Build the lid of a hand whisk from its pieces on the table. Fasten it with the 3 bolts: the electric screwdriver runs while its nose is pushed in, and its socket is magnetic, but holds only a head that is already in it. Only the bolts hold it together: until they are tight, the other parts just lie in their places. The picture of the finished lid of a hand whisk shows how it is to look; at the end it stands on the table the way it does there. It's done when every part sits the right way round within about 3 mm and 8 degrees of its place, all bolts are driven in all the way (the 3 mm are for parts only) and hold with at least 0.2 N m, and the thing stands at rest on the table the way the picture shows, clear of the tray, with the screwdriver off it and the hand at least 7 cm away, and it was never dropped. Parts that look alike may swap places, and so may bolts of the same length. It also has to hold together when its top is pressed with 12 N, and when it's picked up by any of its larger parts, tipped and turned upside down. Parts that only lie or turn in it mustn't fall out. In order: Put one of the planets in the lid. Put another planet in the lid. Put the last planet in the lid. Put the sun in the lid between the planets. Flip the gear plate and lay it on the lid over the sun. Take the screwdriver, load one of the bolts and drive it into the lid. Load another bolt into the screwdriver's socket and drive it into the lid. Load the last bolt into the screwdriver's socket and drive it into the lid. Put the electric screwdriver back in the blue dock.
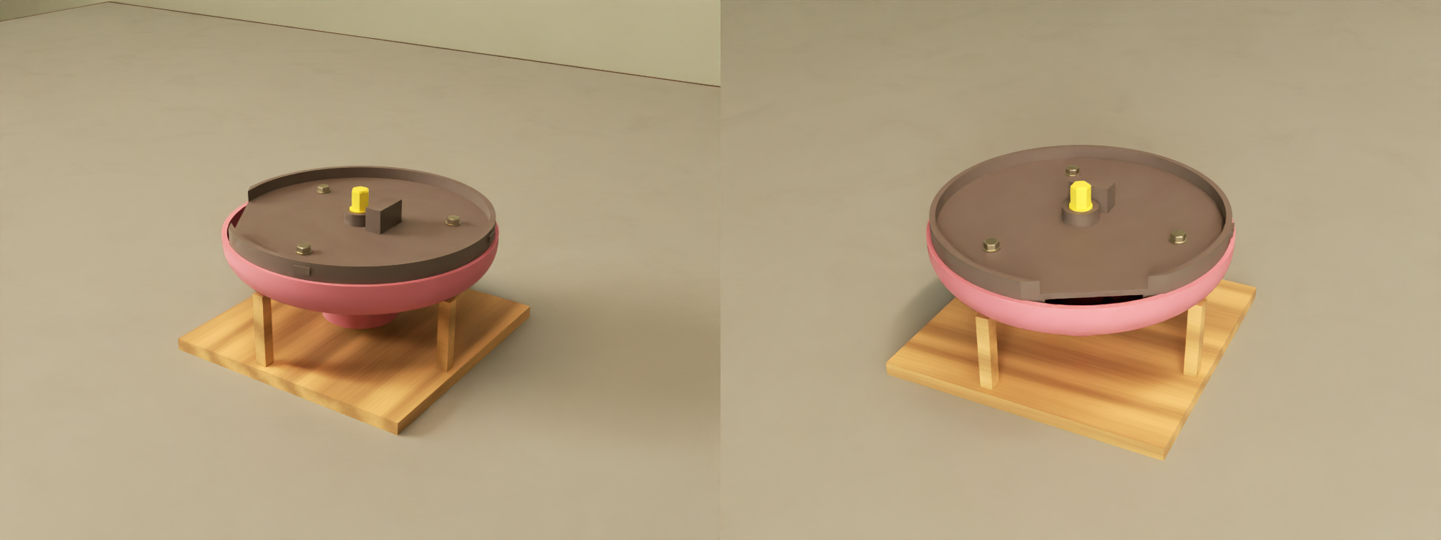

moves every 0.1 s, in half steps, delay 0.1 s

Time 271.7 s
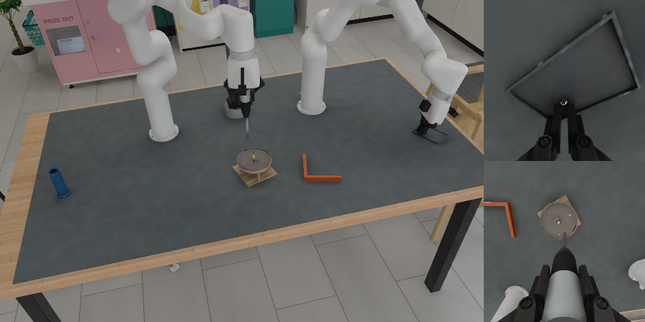C541 R486691547501600500400501502034e397627606 L659764592476597497514500401008e601643642

hold
hold
L498502500500500500495
hold
hold
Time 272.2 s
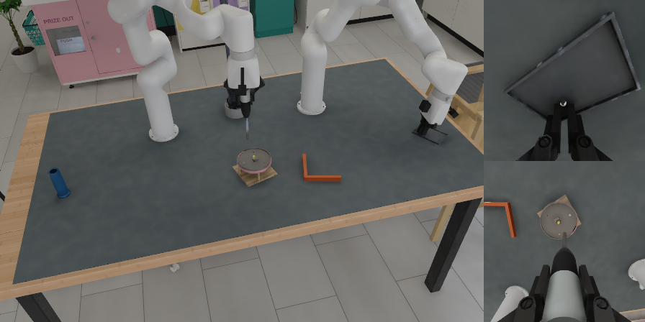C541 R486691547501600500400501502034e397627606 L660764592476597497514500401003e601643642

hold
hold
hold
hold
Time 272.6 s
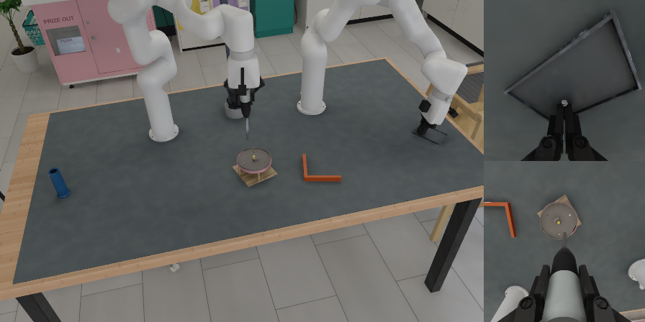C541 R486691547501600500400501502034e397627606 L659764592476597497514500401002e601643642

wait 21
R502496500500502500500 L500496500
R507494497500506500500 L498482500
R513492493500510500500 L496466499
R517492493500514500500 L489460494498506500500
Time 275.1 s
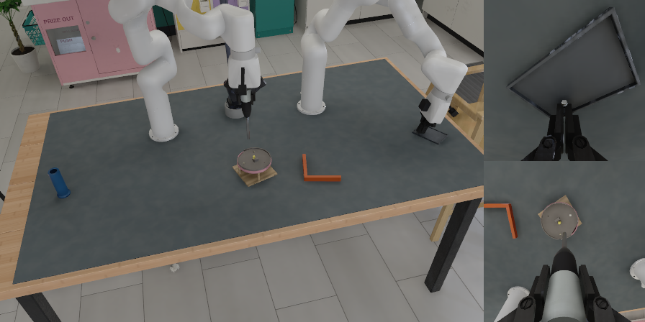C541 R488690546500600500400500506034e398627605 L659760592476597496514500401002e599642642

R519494490500516500500 L474464493496512503500
R515504491500514500500 L462474493491520506500
R511512492500510500500 L453482489487528507500
R506516497 L438490485485532507500
